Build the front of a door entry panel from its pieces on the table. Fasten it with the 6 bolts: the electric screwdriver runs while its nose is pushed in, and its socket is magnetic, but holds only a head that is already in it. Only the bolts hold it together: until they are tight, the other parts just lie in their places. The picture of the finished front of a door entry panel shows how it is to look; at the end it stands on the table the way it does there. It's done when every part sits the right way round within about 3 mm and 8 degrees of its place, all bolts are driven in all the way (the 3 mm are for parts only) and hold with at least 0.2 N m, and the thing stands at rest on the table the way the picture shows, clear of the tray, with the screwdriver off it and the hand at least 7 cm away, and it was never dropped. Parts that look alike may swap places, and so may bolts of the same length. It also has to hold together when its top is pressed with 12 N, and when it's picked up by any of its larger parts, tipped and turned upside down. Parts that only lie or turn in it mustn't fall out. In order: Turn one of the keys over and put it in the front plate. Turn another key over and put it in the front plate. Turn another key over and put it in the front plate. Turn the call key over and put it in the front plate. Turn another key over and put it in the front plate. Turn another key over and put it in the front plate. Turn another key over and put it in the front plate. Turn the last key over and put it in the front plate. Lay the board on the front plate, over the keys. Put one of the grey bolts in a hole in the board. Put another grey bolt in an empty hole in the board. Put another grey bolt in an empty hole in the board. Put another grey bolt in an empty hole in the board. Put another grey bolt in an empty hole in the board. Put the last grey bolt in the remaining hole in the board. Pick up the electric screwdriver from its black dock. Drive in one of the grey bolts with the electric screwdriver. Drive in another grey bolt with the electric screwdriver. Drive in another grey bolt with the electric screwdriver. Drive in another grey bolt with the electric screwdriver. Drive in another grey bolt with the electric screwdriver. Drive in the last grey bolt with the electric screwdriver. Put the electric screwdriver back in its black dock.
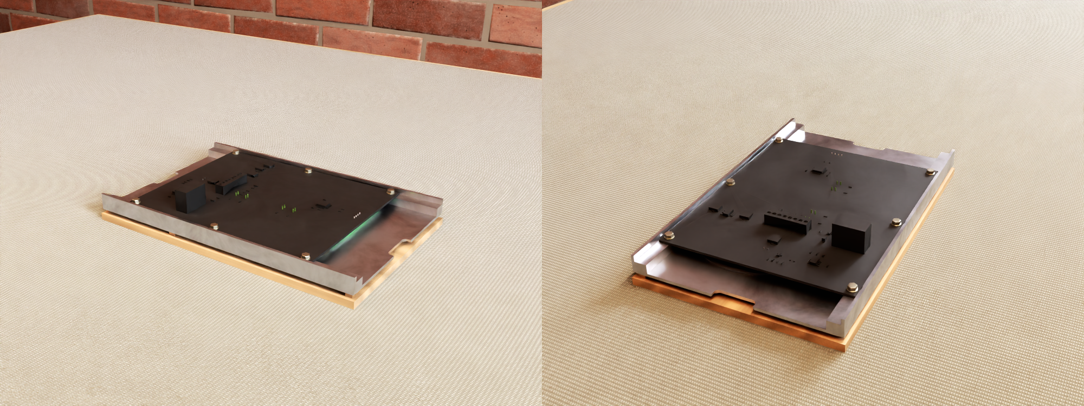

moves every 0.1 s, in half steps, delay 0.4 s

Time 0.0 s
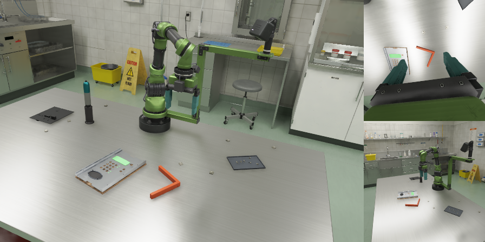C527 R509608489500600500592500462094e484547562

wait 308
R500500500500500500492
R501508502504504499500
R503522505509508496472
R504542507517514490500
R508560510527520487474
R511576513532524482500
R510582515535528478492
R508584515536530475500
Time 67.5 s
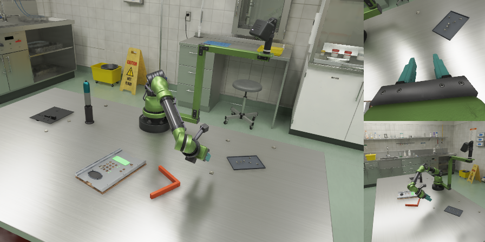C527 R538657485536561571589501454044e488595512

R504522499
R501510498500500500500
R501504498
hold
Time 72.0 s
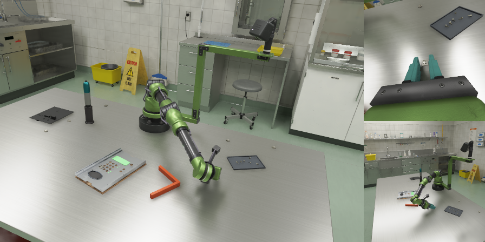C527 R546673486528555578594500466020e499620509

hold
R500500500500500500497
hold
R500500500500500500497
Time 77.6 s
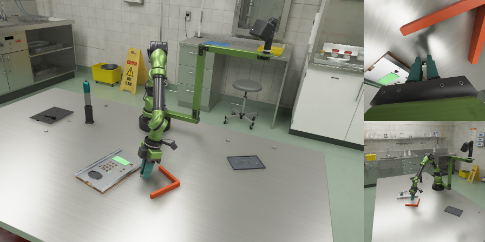C527 R478674472485598492550500413015e481563533

R508506502512498480500
R504506501508498486500
hold
R502504501501500496514
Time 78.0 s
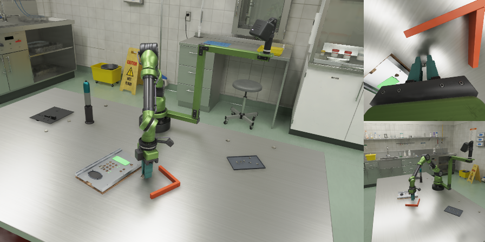C527 R480674473503600502549500413015e472565530

R502504501501500498508
hold
hold
hold
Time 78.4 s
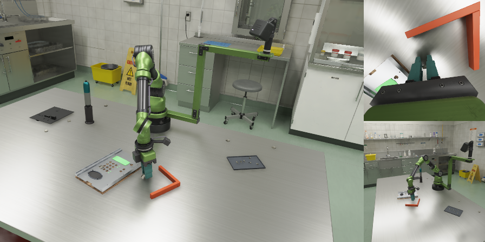C527 R480674473509599505550500413015e469567529

R501498498496500505500
R499494498495500511500
R493490496488500522500
R487486494481500532506
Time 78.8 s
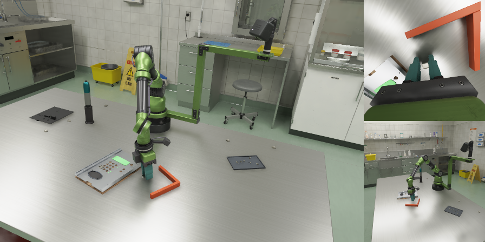C527 R480675473509599506550500413023e469567529

R484486491476500541500
R480488488475500545500
R484490489479500538500
R489492493484500527500
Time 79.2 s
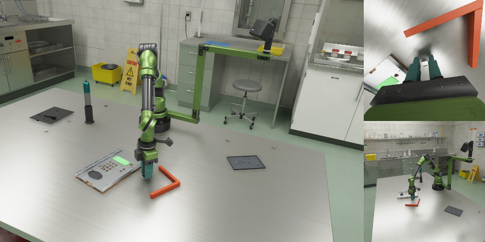C527 R478673473494600497550500413023e476564532

R495496496490500514500
R499498498496500505500
R500500500
hold
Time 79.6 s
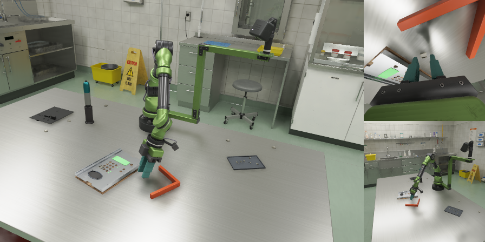C527 R475671470467593481550500413029e490562536

hold
hold
hold
hold
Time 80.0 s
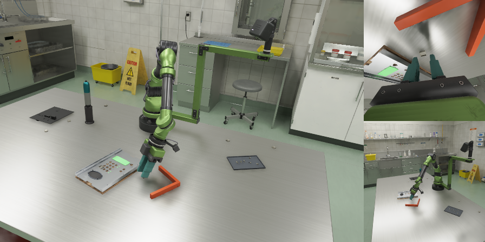C527 R475670470465591480550500413029e492562536

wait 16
R500500500501508498500
R502502501504522495500
R504502499505544489500
R506502500505566483500
R508502500504580478500
R507502498500586477500e476520475
R507504498496588476500
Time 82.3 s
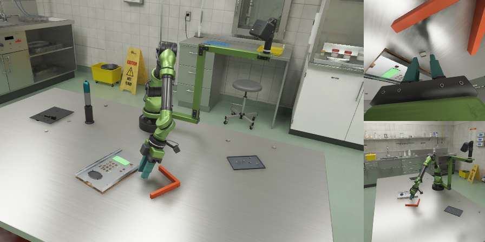C527 R475671470466593488533500406029e491564534

R505504497492588477500
R505502497489586480500
R502504499486584482500
R502506501485570486500
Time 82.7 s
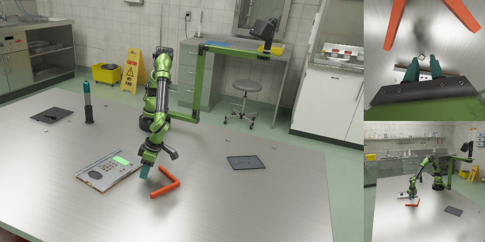C527 R477671470481598506470500405029e487568528

R500510500490546491500
R500512500495524496500
R500510500498510499500
R502506501
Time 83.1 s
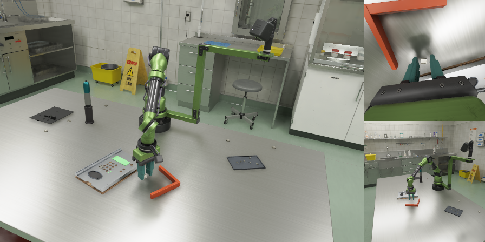C527 R478672470498600503421500439029e485567529

hold
R500502500500498500497
hold
hold
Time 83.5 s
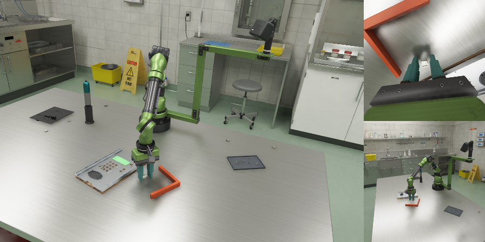C527 R478674470500600501414500449029e485567529

hold
hold
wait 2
R500500500500500500497
hold
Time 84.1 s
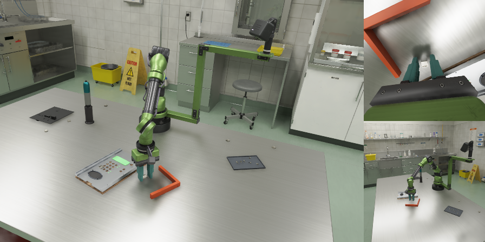C527 R478675470500600501414500448029e485567529

R500500500500500500497
hold
R500500500500500500497
hold
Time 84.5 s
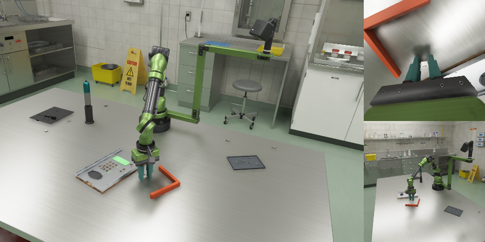C527 R478675470500600501414500448023e485567529

R500500500500500500497
hold
R500500500500500500497
hold
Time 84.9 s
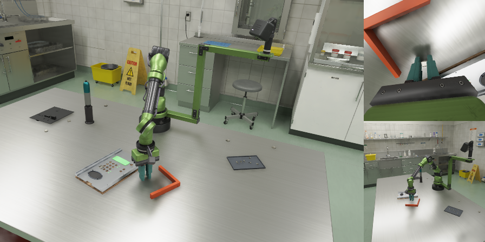C527 R478675470500600501414500448017e485567529

hold
R500496500
R500488500
R496478501
R491468502500498500500
R476464504500492500500
R454468508500486500500
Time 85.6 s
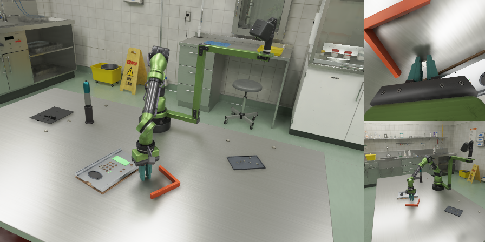C527 R478674470500600501414500448015e485567529

R433474511500480500500
R417482515500476500500
R408490516500472500500
R404498517500472500500
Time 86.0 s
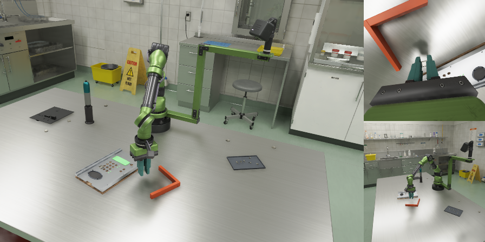C527 R474667470500600500417500445015e482563533

R409506514500474500500
R418514513500474500500
R435520511502480501500
R454524508502486501500
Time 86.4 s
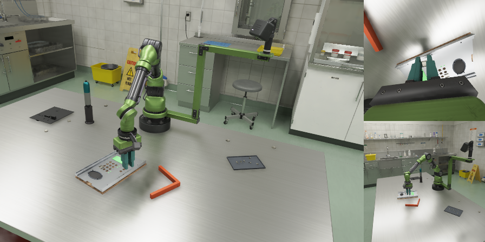C527 R456664474500600500429500430015e472562535

R476522506
R491516504499498502500
R498510499
hold
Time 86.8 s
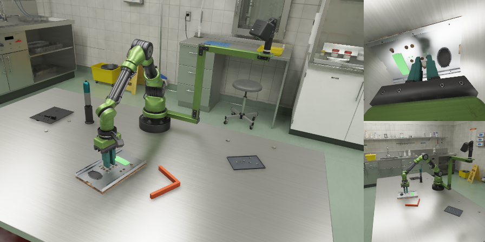C527 R439667476500600501441501419015e464564533

hold
hold
hold
hold
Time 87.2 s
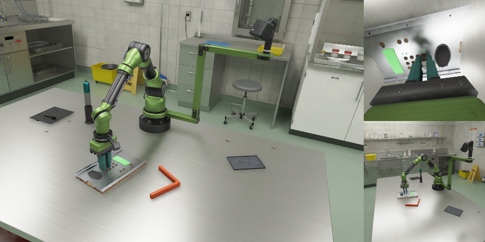C527 R437670477500600501443501418015e464565532

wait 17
R502500501
R504502499499500498500
R505506497
R502508499500500500500
R501508498
R498506499
R500506500
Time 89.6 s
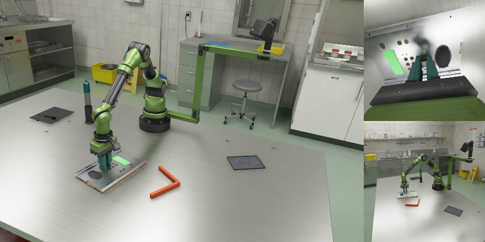C527 R438671476501600500443501418015e463565532

R500506500500500500505
R500506500500500500504
hold
R500504500
R500498500500500500504
R500488500
R500482500500498500510
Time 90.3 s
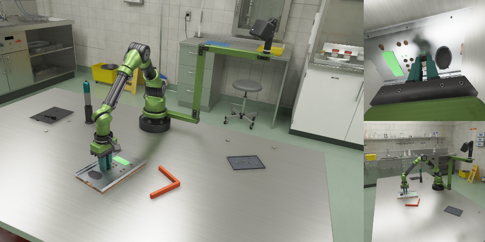C527 R438672476500600501443501418015e463566531

R500480500
R500482500
R500486500
hold
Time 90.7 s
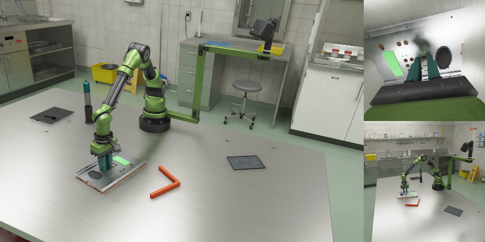C527 R438671476500600501443501418029e464565532

hold
hold
hold
hold
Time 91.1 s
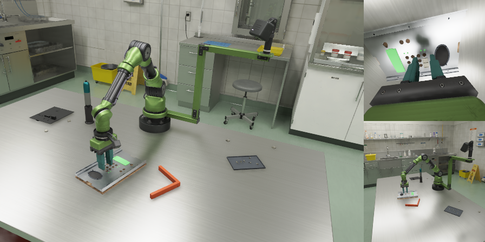C527 R438667476500600501444501417029e464564533

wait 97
R502494501
R505484504498500499500
R516474511497496497506
R534464520495492495500
R554462531494486490514
R572466540494482486500
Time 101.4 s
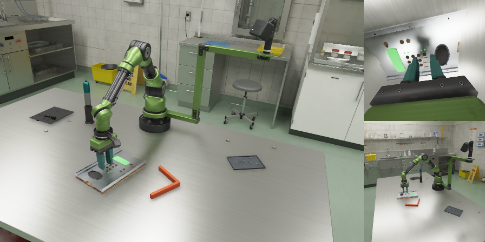C527 R438666477500600501444501417029e465563534

R582472549494480484500
R588476551494478484500
R591480548494478484500
R591482546495478482500
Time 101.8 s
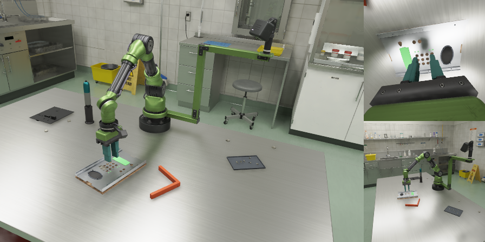C527 R447659482506600496450500413036e467555545

R593484538495476482500
R596484528495476480500
R599486523497476481500
R602490522497476481500
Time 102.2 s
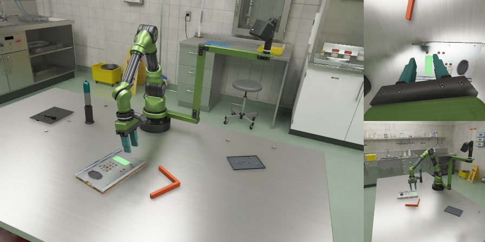C527 R467654493519598493465500406043e471549557

R599492523497478481500
R597494524499478481500
R596496528500480484500
R594496534500480484500
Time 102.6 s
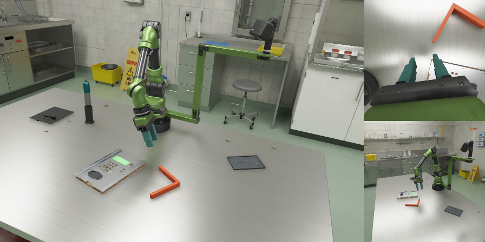C527 R488650499533594495483500401043e474547562

R592498542500480484500
R589500547500480484500
R584502550501480482500
R582504556503480482500
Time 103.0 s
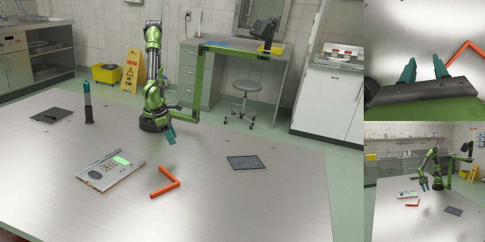C527 R509649505546589500499501400043e476547563

R579506561502480484500
R575506568504480485500
R571506573505480483500
R567508574505480483500
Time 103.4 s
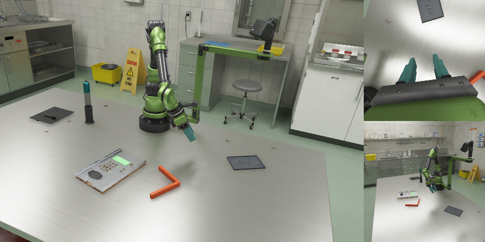C527 R529649515556582509514501401043e478547562

R565512574505478483500e504514462
R563514573507476481500
R564518569509476482500
R572520561509478484500
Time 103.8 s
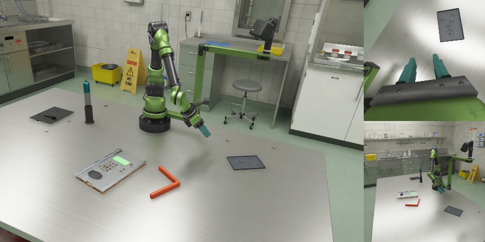C527 R545651531563575520529501404043e481548559

R573524551508480486500
R567530541508482486500
R552536531505488489500
R530540519504492495500
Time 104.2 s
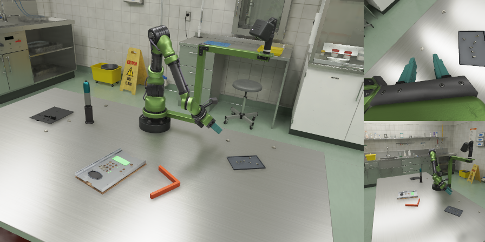C527 R559654547568564536546501411043e484554546

R514536508
R504526499
R501516498
hold
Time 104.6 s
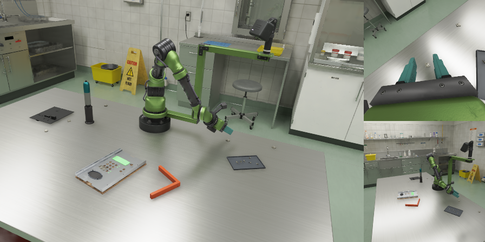C527 R572661555568556547556501417043e491566531

hold
hold
hold
hold
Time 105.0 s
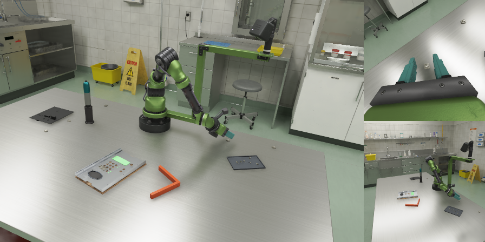C527 R573666556568556548557501418043e492570528

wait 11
R500500500501500498496
R500506500
R500512500500500500500
R501520498
R501524498
R500522500500500500496
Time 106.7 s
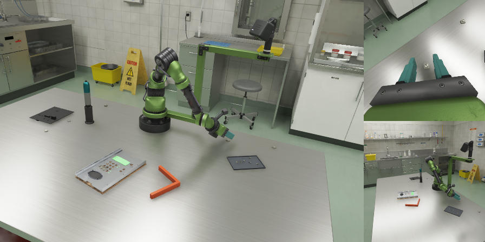C527 R573667556568555548557501418043e492570527

R500516500
R501510498500500500496
R500506500
R500502500500500500496
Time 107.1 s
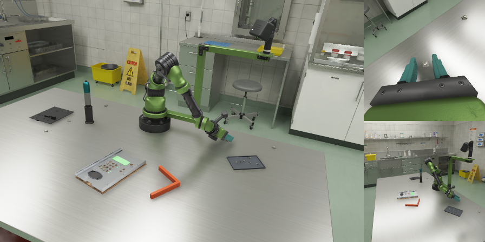C527 R574671555568555548557501418035e492574524

hold
R499502502499500502497
hold
hold
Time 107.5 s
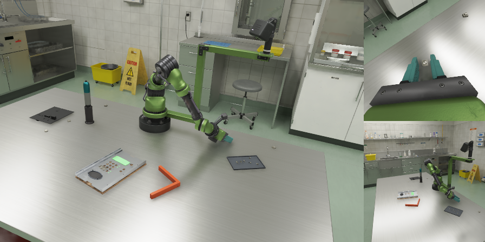C527 R574673555568555548557500418027e493576523

hold
hold
R497500503
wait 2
R500500500500500500497
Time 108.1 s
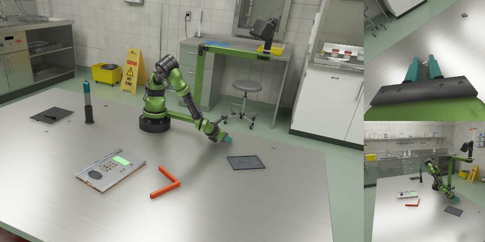C527 R574673555568556547557500418025e493575523

R500500500500500500508
hold
hold
R500500500500500500497
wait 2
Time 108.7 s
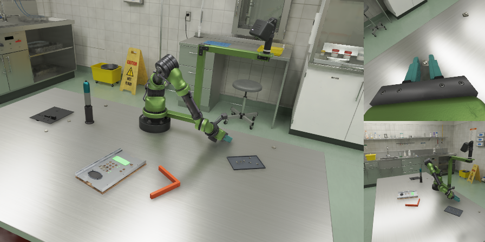C527 R574673555568556548557501418022e493575523

hold
R500500500500500500497
hold
R500500500500500500497
hold
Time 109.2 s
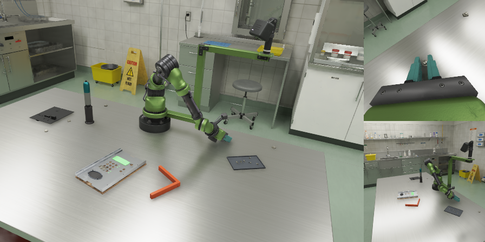C527 R573673555568556548557501418019e493575523

R500498500
R500492500500500500496
R500484500500500500508
R502480501
R502480501
R500488500
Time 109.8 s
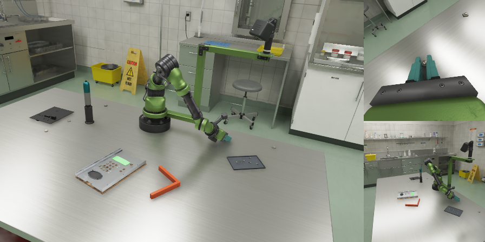C527 R573672555568556548557501418015e493575524

R500496500
hold
hold
hold
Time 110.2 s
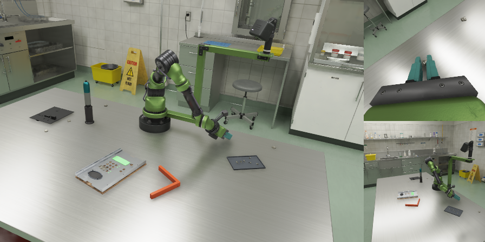C527 R574668555568556548557501418015e492571527

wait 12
R498498499
R495488496
R489478489497502503500
R474466474493506511500
R455458461489510516500
R441460449488512522500
R433466442487514525500
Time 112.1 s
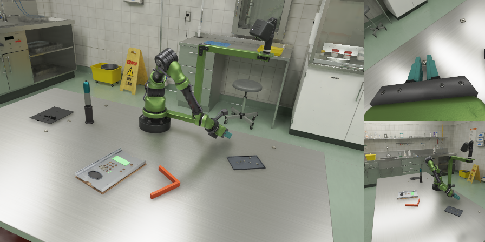C527 R572666554568557547556500417015e491568529

R430470439486514527500
R428474437486514527500
R427480434486514527500
R427484432488516530500
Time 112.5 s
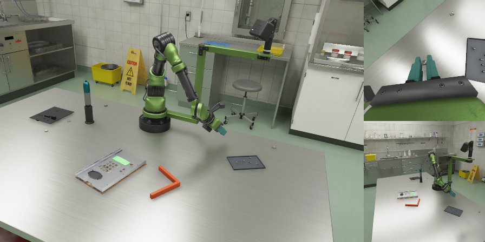C527 R560657544562571535549501413015e487553548

R426488430488516530500
R426492430488516530500
R423498431490516530500
R423502431492516531500
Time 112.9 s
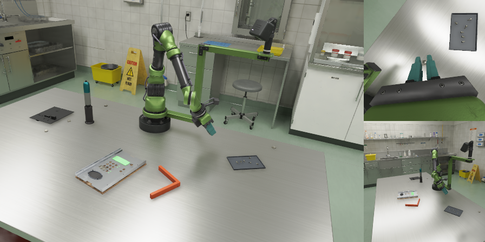C527 R544652530549585521538501408015e484548561

R421506431491516533500
R421508431493516533500
R423512431493516531500
R423514431493514531500
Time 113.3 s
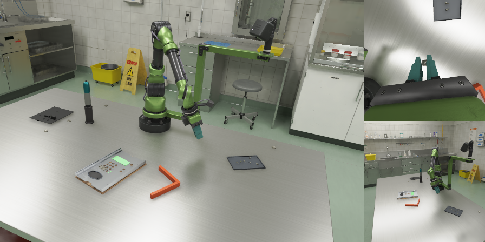C527 R528651514530595509527501404015e483547563

R423518431495514532500
R423520431495516532500
R425524432495516532500
R425528434498514531500
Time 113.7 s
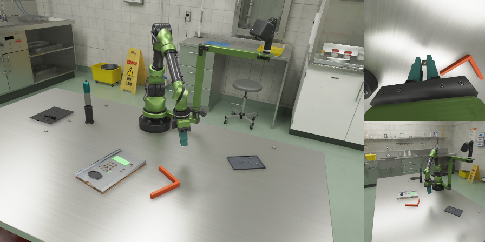C527 R511653499507600502515501401015e484549556

R425534434498514531500
R428538437498514531500
R433542442501514527500
R441544449502512523500
